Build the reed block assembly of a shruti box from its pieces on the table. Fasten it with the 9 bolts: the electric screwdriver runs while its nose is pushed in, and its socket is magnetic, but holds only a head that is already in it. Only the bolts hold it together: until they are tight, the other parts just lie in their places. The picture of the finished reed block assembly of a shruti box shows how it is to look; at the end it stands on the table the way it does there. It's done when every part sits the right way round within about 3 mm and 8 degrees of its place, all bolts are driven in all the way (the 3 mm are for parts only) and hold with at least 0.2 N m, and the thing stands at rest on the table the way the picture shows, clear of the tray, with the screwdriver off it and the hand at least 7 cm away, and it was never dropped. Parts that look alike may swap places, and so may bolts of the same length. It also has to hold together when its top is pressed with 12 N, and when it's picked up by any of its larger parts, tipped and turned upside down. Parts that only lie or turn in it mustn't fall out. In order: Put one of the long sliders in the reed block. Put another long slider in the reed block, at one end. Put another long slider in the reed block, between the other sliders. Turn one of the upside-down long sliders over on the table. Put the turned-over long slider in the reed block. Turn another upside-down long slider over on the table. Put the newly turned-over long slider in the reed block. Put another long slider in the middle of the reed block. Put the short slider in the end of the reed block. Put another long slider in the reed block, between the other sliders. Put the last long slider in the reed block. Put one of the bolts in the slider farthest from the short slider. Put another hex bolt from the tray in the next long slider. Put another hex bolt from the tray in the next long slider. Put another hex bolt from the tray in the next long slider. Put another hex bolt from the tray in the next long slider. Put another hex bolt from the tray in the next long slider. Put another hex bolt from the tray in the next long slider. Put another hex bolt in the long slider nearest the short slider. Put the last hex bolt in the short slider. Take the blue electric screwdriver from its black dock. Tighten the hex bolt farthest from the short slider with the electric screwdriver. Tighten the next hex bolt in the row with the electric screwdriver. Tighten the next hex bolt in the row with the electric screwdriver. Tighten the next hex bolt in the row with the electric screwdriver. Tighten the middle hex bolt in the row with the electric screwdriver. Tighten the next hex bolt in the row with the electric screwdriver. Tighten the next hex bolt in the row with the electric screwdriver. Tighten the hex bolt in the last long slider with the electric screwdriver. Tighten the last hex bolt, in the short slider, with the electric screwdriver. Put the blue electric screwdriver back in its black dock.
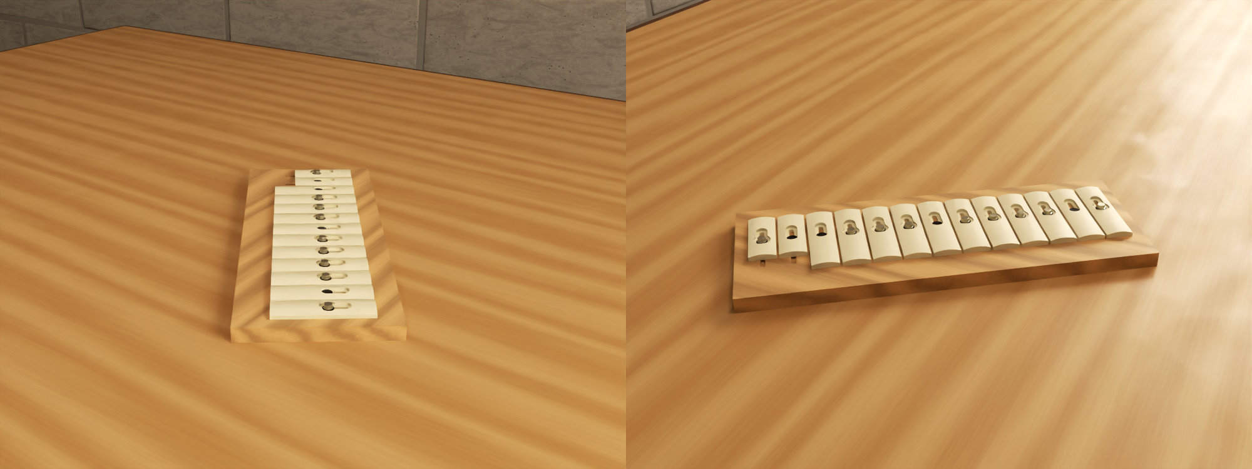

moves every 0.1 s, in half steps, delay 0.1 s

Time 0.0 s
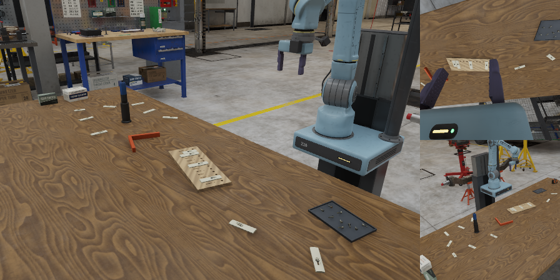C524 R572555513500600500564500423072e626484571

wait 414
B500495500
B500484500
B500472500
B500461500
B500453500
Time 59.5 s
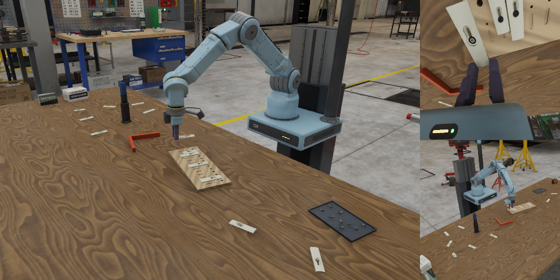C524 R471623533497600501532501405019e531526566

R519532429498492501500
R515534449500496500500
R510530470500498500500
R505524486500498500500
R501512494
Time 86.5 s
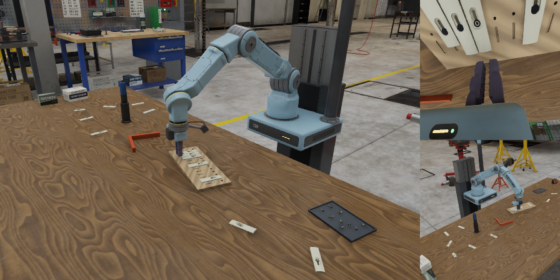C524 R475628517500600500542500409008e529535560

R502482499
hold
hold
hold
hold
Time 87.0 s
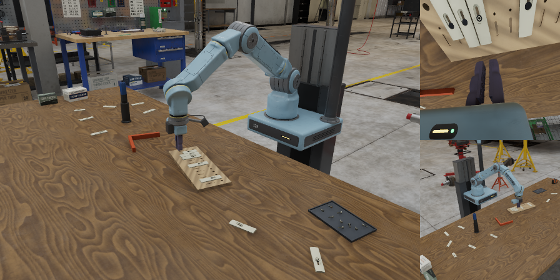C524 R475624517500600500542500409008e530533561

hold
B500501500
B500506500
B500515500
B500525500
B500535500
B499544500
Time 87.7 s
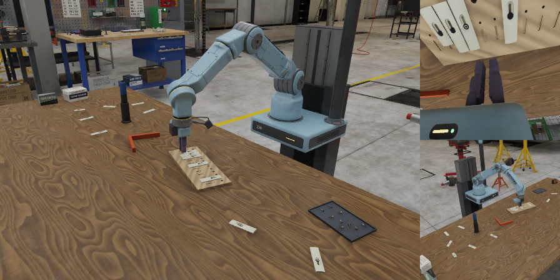C524 R480624511500600500542500409008e534533557

B499551500
B500557500
B500561500
R500500500 B500563500
B500565500
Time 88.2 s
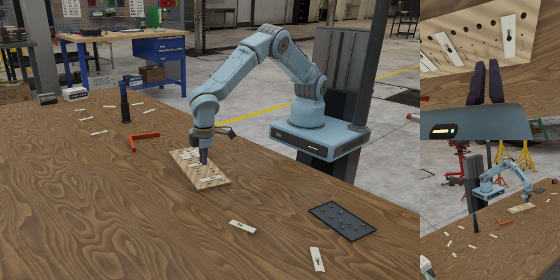C524 R499624488500600500542500409008e552533535

B500565500
B500563500
B499560500
B499555500
B501547500
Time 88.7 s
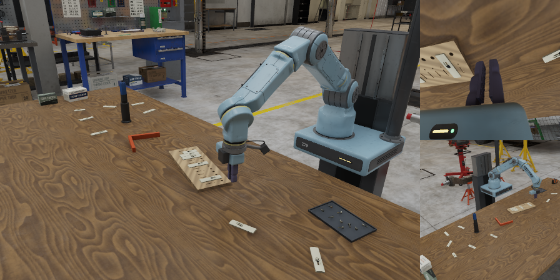C524 R522624461500600500542500409008e575533508

B501541500
B499533500
B499522500
B500512500
hold
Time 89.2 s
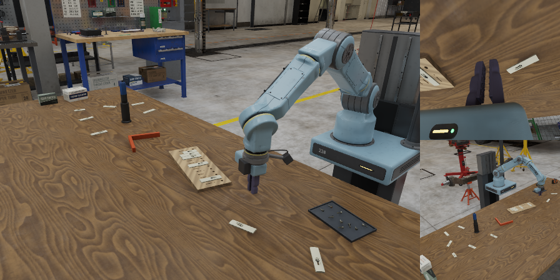C524 R533624447500600500542500409008e588533493

hold
hold
hold
hold
hold
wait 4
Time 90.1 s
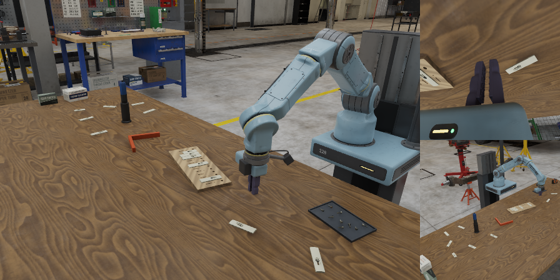C524 R533624447500600500542500409008e588533492

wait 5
R500498500
R500490497500496500500
R501482494500490500520
R501480492500480500500
R501482492500472500500
R502486489498468501500
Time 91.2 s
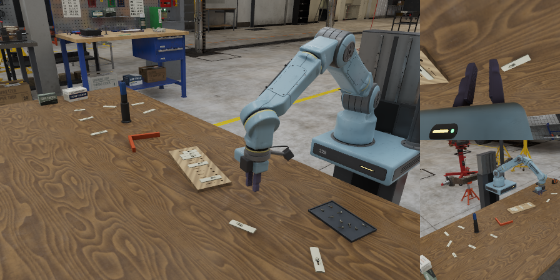C524 R534620446500600500552500415028e589532493

R501488487498464501500
R501490484500462500500
R502492486500464500500
R502496486498464501500
R501496484498464501500
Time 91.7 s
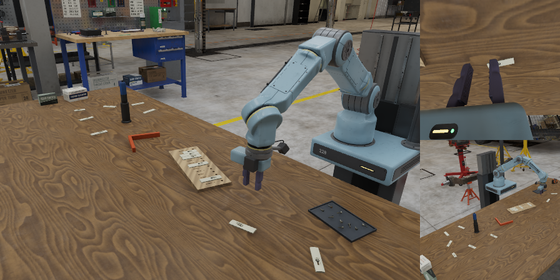C524 R534618442499600499578500437028e588532494

R499496486500464500500
R501498487500464500500
R501500487500464500500
R501500484498462501500
R501500484498462501500
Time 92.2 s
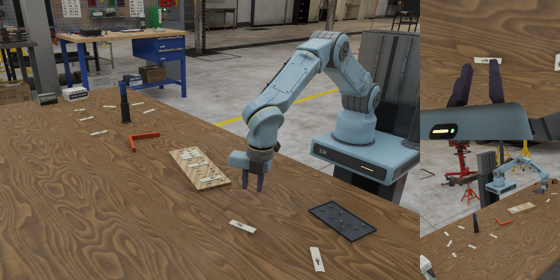C524 R534617438499600499595500467028e586533494

R502500486499464498500
R501502487500464500500
R501502487498464501500
R499502486498464501500
R499504486499464498500
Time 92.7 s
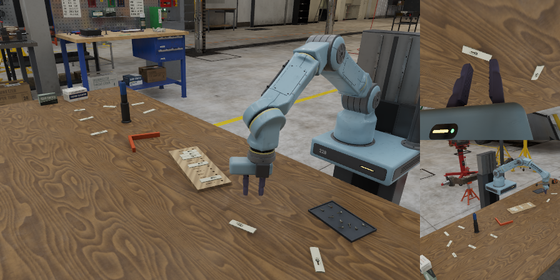C524 R535617435500600497600500502028e584536494

R499504486499464498500
R501506487500464500500
R501508487500464500500
R501508487500464500500
R498508487498464501500
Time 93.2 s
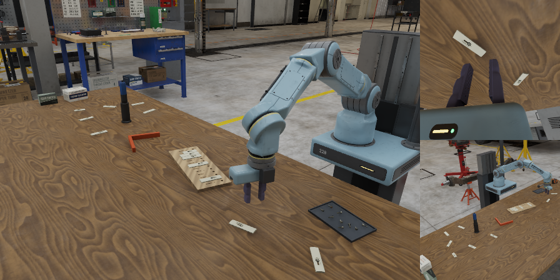C524 R534619431501600497593500536028e581540493

R499510486499464498500
R499512486499464498500
R499514486499464498500
R499518486500462500500
R499522486500466500500
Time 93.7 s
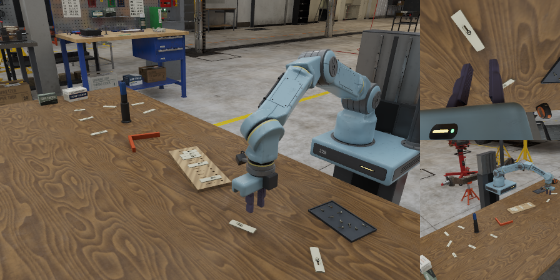C524 R534622427503600497575500566028e579546492

R501526487500470500500
R500528490499476498500
R501528494497484500500
R499524498498492501500
R500516500
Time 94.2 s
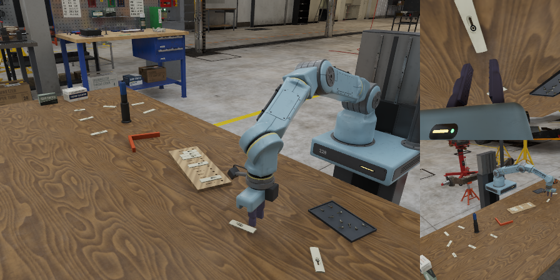C524 R534629424504600497558500581028e577553490

hold
R500498500500500500500
hold
hold
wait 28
R500506500
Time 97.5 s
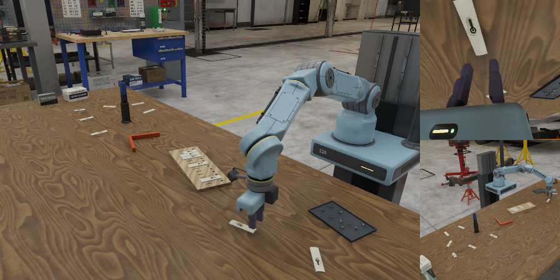C524 R534630424503600497557500582028e577554489

R499514498
R499520498
R497520500501500502500
R497518500
R499514498
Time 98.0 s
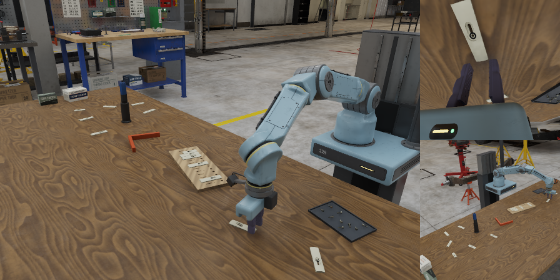C524 R534634424503600498557500582028e577557489

R500512500
R500510500
hold
R500502500502500499487
hold
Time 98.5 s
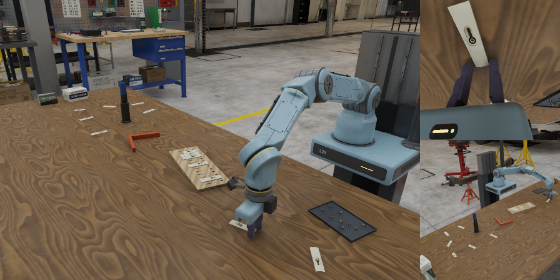C524 R534637424503600498557500582027e576558488

hold
hold
hold
R500500500500500500493
R500500500500500500504
hold
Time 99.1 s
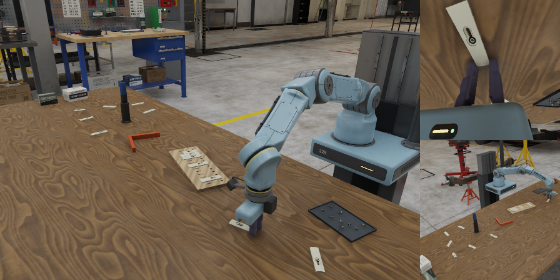C524 R534637424503600499557499582019e576559488

hold
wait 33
R498494501
R497482502500502500500
R495468506498508501500
R491458514500518500500
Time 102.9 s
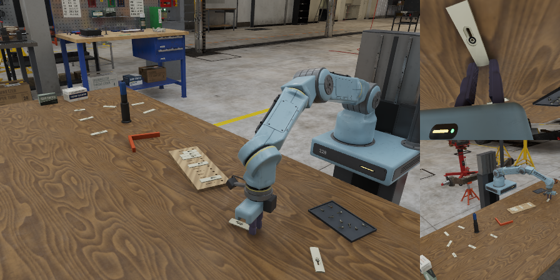C524 R533635424503600498558499582019e577558488

R484458522500526500500
R482466526500532500500
R482472526500536500500
R480476527500536500500
R479482528500534500500
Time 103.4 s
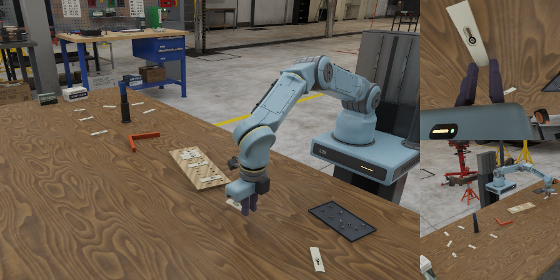C524 R529625430502600497577500564019e576550492

R479486528500536500500
R480488527500536500500
R480490527500536500500
R479490528501536502500
R479492528500536500500
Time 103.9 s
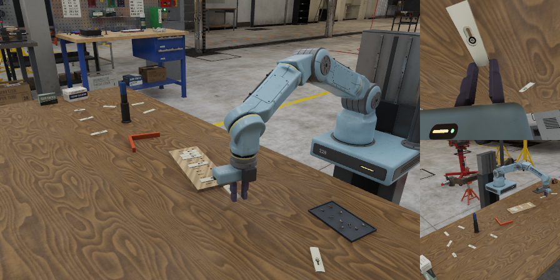C524 R524621437501600496594500535019e575545497

R480494527500534500500
R479496528500534500500
R480496527500534500500
R479496528500536500500
R479496528500536500500
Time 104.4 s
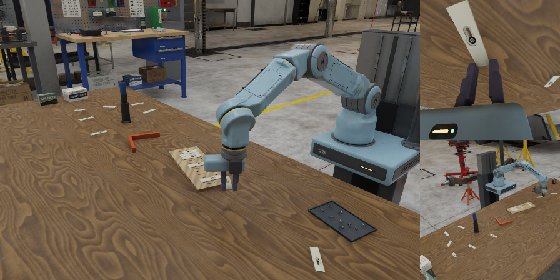C524 R518620445500600496600500502019e574542500

R480498527501534502500
R479500528501536502500
R479502528500536500500
R479502528500536500500
R479504528500536500500
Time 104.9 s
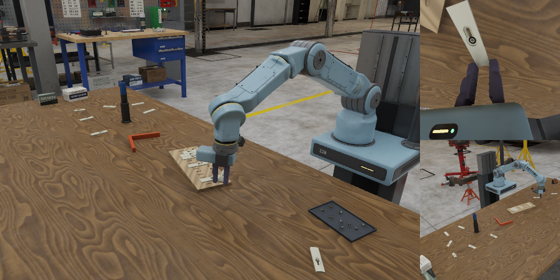C524 R512619453498600497595501468019e573541502

R477504527500536500500
R477506529500534500500
R479506528500534500500
R479508528500536500500
R477510527502536499500
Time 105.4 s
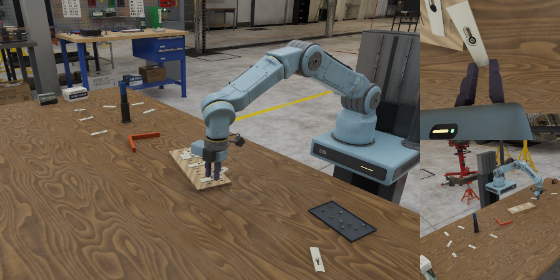C524 R506621460497600497579501438019e571542504

R477512527500534500500
R477514527501534502500
R477520529501534502500
R479524525500532500500
R481528521500528500500
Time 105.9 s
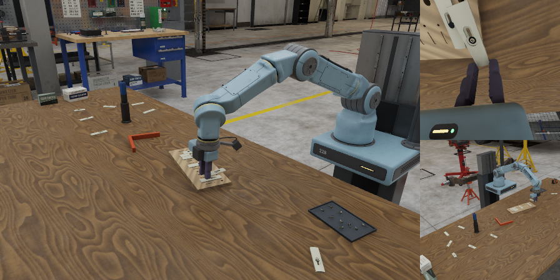C524 R500625468496600499554501416019e568545505

R485528516500520500500
R493530510500512500500
R496522505500506500500
hold
hold
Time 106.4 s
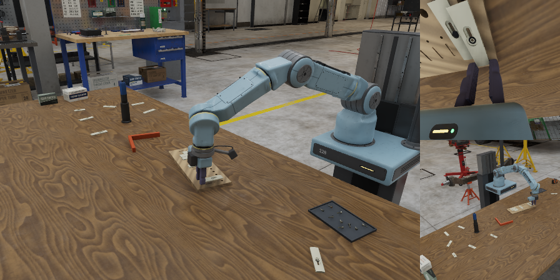C524 R496632472497600500539501408019e566550506

hold
hold
hold
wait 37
R500504500
R500508500
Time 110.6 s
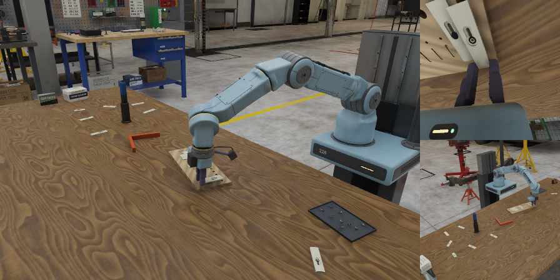C524 R496632472497600500539501408019e565550506

R499508498501502502500
R497506500
R500504500
hold
hold
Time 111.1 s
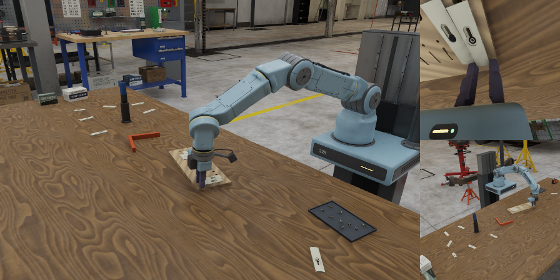C524 R496634472496600500538502407019e565551505

hold
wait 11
R500502500
R500504500
hold
R500500500500500500514
